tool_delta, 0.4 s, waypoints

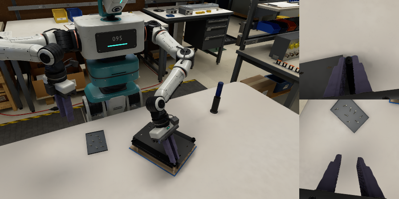R -317 522 635, -1 100 0, 80 0 -60, 34. L 121 700 580, 34 90 -29, -65 0 -76, 16. Base. Camera 782, 1 57 82, 100 -2 0

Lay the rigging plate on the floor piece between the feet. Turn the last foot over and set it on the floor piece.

R500500500500500500500 L497500505500500500484 B500500500
